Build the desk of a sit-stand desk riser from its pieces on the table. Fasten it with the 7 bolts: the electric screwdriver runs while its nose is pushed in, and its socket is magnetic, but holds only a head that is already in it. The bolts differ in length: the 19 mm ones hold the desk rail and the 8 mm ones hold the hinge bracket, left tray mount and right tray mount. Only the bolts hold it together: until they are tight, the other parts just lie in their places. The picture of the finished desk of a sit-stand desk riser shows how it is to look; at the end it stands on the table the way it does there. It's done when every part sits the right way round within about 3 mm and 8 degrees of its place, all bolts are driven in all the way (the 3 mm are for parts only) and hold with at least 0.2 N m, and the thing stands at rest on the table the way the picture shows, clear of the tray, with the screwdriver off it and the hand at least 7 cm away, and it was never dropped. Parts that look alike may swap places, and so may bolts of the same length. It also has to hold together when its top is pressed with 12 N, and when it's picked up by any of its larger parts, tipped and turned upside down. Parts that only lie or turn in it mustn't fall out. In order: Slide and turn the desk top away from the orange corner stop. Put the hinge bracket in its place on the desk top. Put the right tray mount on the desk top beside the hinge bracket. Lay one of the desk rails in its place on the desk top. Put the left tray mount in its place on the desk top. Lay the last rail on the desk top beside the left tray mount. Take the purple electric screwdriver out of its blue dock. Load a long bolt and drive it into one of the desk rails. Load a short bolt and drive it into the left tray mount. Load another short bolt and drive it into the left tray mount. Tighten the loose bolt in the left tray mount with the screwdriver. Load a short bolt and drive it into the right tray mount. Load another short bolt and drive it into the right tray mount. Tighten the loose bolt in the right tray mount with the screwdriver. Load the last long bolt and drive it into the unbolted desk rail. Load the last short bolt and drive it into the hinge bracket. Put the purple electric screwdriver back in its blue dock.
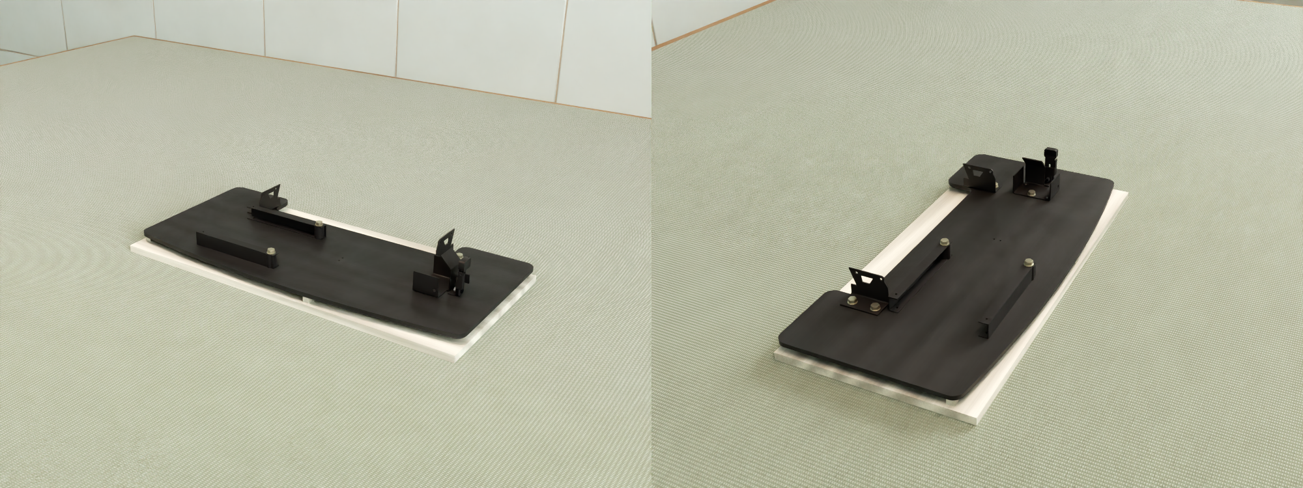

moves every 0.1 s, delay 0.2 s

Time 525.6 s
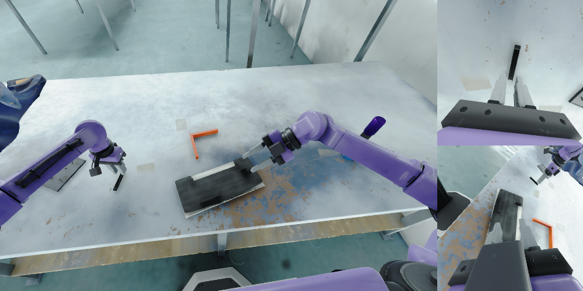C552 R526625339422561484446449567039e624588284 L406660350499600499400500509021e383591271

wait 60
L500502500
L499505500
L498507500
L498508501
L498508501
L499508500500501500500
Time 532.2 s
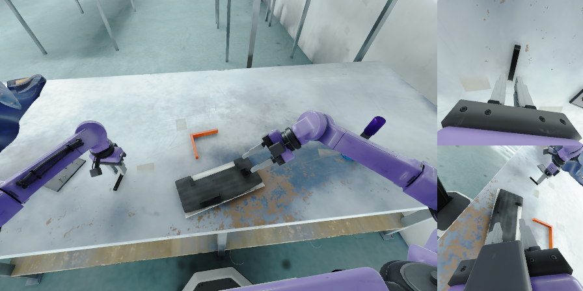C552 R526625339422561484446449567039e624588284 L406661350499600499400499509021e383592271

L500508500
L500508499
L500508499
L500507499
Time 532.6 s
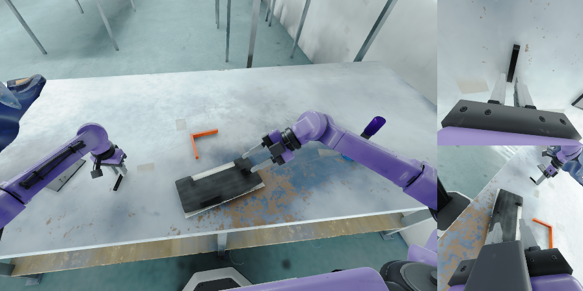C552 R526625339422561484446449567039e624588284 L405663350499600499400500509021e383593271

hold
hold
L500501500
hold
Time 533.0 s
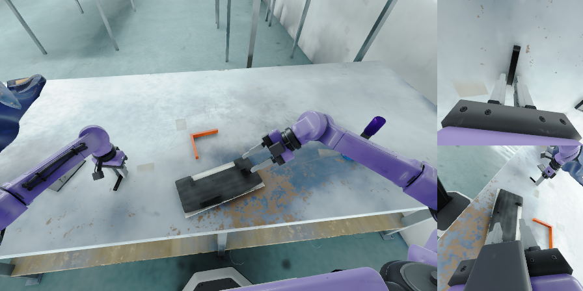C552 R526625339422561484446449567039e624588284 L405665350499600499401499510021e384593271

hold
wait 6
L500500500500500500479
hold
hold
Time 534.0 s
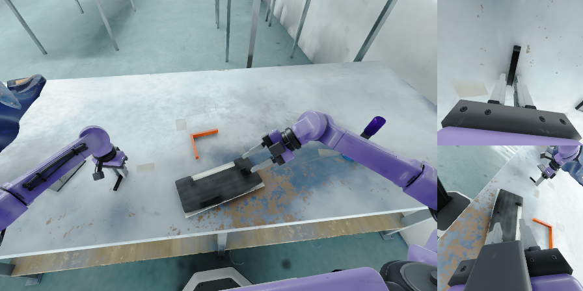C552 R526625339422561484446449567039e624588284 L405666350499600499401499510018e384593271

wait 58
L500498500
L500491500
R498500500501499500477 L501481499
R491499498503495499500 L503470499500499499500e495491497
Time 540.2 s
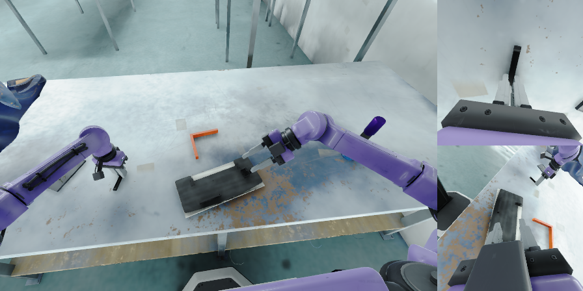C552 R526625339422561484446449567039e624588284 L405666350499600499400499510010e384593271

R481498495507489498500 L508462498501497497500
R468496492512480497500 L518459493502494490500
R457494490517473496500 L530461488505489483500
R448492489520468495500 L542468483507485475500e482494470
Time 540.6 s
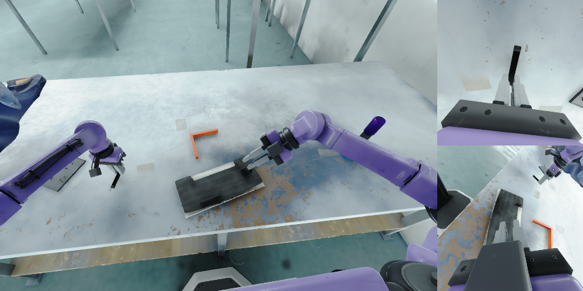C552 R523625338424562483443448564016e622589286 L406658350500600500400500509010e382591270

R443491488522466494500 L551475481508482469500
R441489487523465494500 L556479480509481466500
R441489487523465494500 L558480480510480465500
R442489487523464494500e440487543 L559479481510480465500
